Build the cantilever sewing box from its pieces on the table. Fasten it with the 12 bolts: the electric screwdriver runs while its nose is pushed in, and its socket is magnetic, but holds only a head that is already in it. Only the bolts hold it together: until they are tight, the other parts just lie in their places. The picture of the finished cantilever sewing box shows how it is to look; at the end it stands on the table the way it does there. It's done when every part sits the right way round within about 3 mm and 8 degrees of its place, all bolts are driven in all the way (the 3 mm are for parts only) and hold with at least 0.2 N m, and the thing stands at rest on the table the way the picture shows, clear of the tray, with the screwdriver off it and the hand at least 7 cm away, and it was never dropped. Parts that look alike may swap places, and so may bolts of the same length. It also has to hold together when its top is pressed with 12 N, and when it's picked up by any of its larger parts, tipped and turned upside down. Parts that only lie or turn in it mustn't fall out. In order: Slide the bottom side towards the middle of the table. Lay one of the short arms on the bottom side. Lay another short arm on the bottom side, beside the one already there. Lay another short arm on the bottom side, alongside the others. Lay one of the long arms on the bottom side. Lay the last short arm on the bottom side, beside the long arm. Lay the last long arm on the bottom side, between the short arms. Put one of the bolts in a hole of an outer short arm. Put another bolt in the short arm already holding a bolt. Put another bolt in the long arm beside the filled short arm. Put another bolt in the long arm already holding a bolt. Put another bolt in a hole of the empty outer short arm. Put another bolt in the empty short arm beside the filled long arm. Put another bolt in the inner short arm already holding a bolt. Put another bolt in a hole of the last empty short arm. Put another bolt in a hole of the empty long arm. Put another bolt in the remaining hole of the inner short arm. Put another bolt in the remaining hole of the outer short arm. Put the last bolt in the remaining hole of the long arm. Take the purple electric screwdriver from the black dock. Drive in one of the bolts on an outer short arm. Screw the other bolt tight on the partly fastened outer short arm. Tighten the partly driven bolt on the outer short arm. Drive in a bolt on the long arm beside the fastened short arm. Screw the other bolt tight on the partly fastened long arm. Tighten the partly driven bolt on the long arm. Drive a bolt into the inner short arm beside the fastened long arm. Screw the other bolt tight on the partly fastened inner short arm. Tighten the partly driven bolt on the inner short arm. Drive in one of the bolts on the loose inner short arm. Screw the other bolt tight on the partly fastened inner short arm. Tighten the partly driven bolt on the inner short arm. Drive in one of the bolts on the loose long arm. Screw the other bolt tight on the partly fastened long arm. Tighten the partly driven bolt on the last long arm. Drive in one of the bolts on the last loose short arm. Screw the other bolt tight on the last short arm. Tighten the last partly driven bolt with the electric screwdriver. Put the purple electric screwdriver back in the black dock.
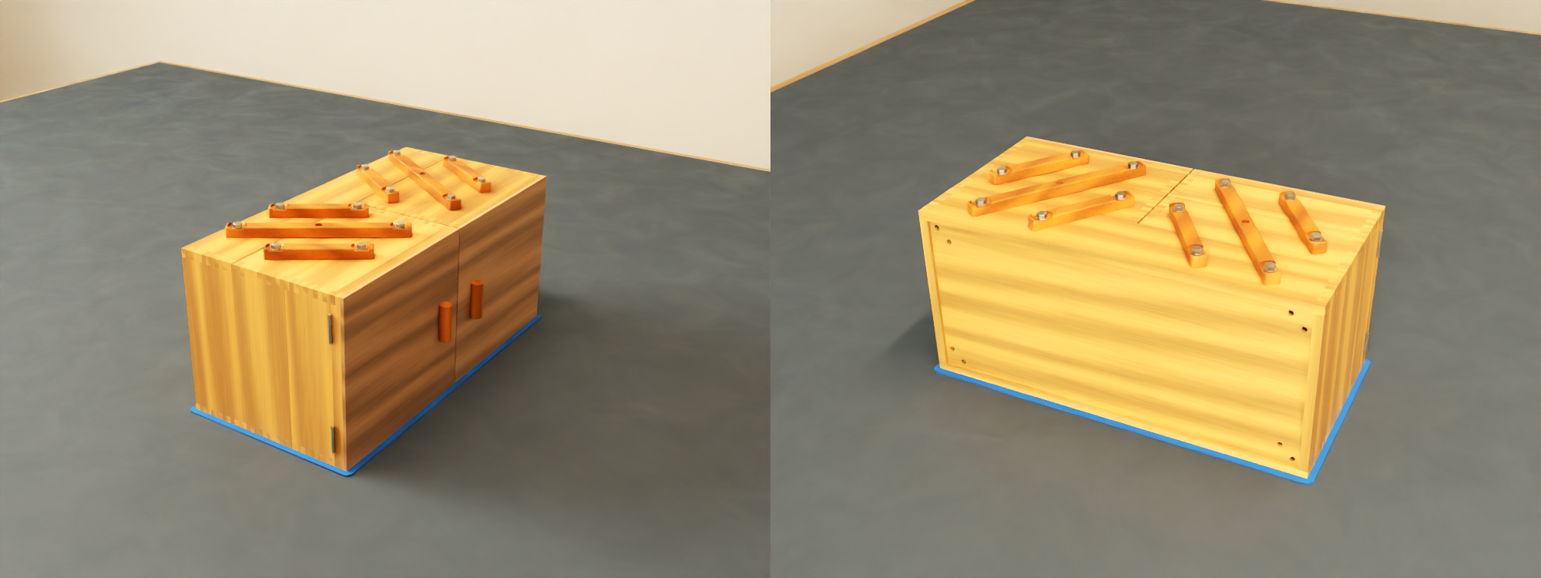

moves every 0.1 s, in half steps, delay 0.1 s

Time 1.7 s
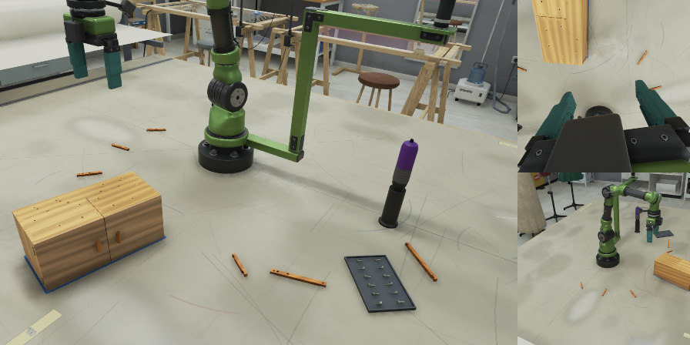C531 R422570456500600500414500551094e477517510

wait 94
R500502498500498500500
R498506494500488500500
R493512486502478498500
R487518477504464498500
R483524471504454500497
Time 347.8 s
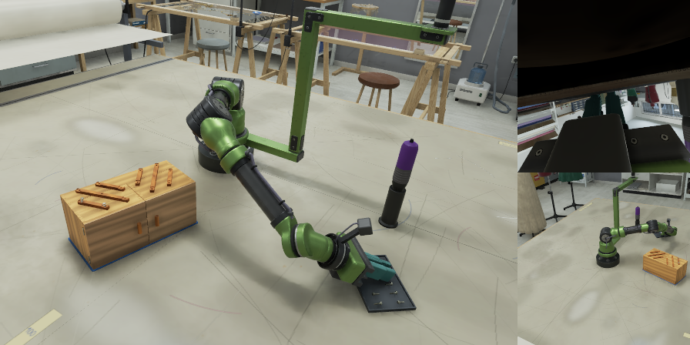C531 R580644403588545516482500598011e482581443

hold
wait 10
R498502500
R494490500498502504500
R484472501498504506500
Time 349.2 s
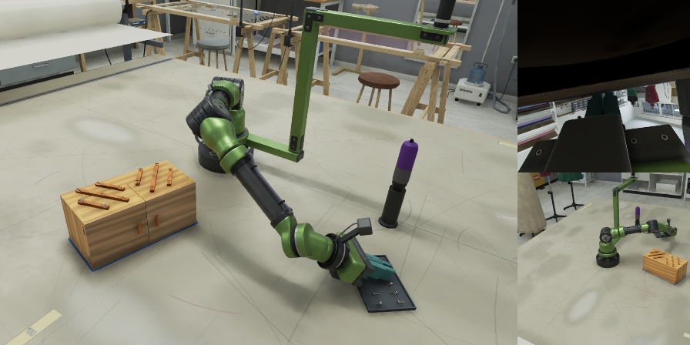C531 R580644403588545516482500598006e482581443

R464456504499506510500e467444516
R442454509499510516500
R430462510497514522500
R426472508499516524500
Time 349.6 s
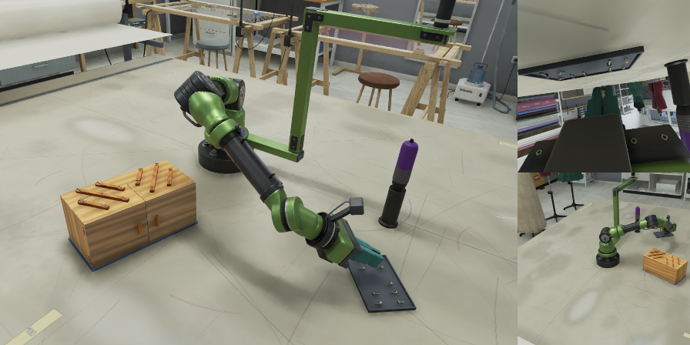C531 R571635404584553509489500599006e476570446

R420474506499516524500
R416472508499514524500
R416474510499514524500
R418478510501516526500
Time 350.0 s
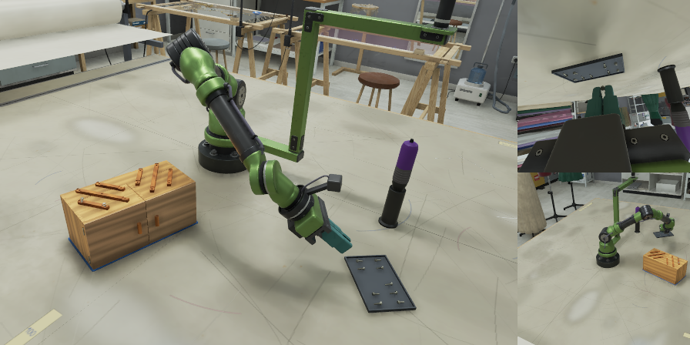C531 R553629405574567499501501600006e471551456

R418480508503516526500
R418478508503516524500
R418478510503516524500
R419476512505514526500
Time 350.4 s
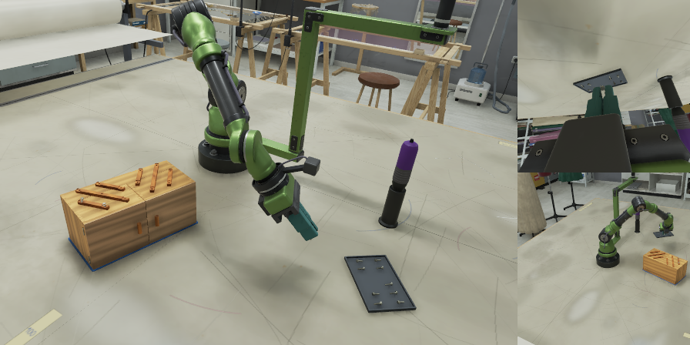C531 R536625407560580492513500599006e471537468

R416476510505514526500
R416474506505516524500
R416474504505516524500
R416474504507516524500
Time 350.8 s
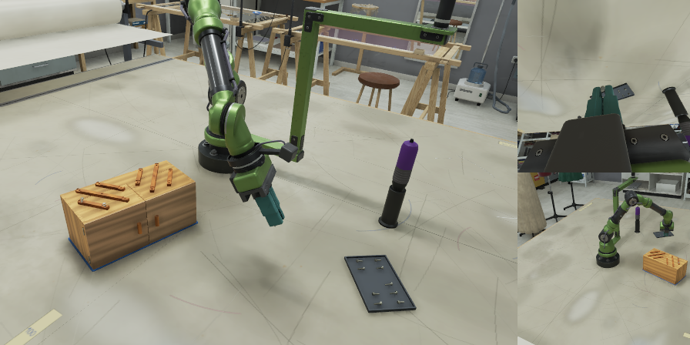C531 R518619409544589489525500597006e474528479

R416476506509516524500
R416478510509516524500
R418480508509516524500
R418480506509514524500e499494512
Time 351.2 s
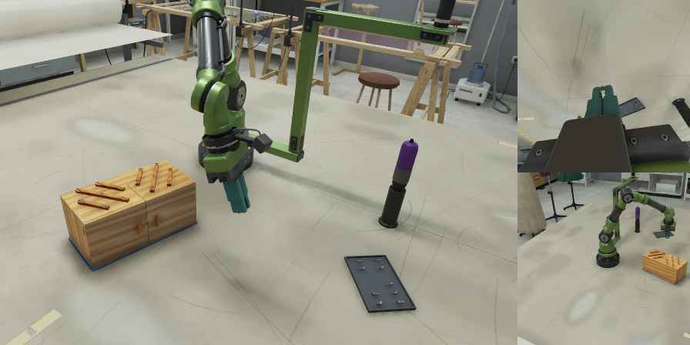C531 R500614411526596490536500593006e477524485

R418480508509514524500
R416478508511516523500
R416480510511516523500
R416482510513516521500
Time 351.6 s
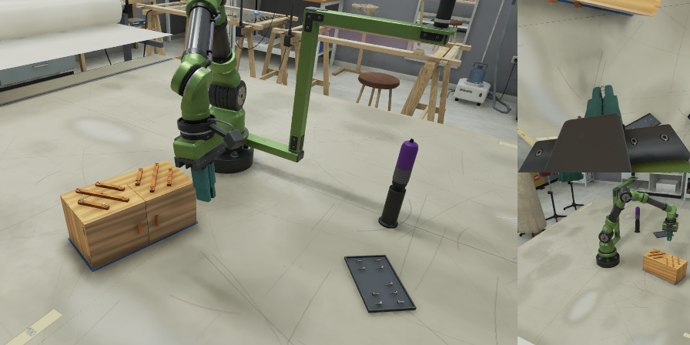C531 R482609413509599495546500589006e477523487

R414482508513516521500
R412482506513516521500
R414480504513516521500
R414480504515516521500
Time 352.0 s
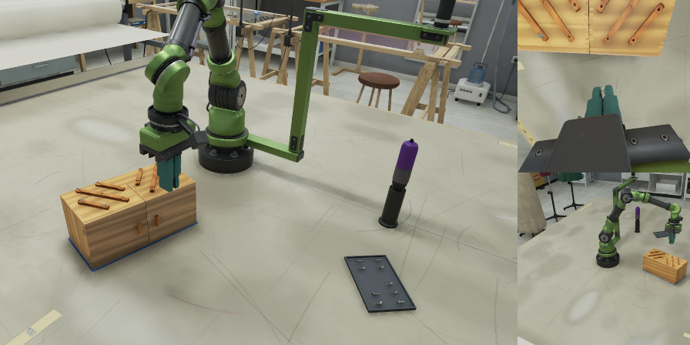C531 R464605414493600504557500582006e476524486

R414490504515516519500
R418502504515514517500
R442516505511510513500
R470524504506506508500
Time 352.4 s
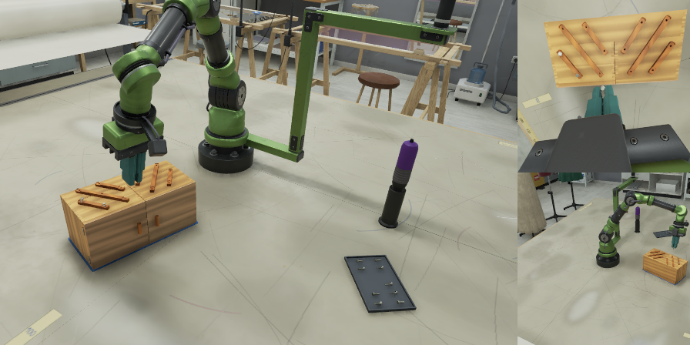C531 R446604415482597517565499576006e473528480

R490520503502502504500
hold
hold
hold
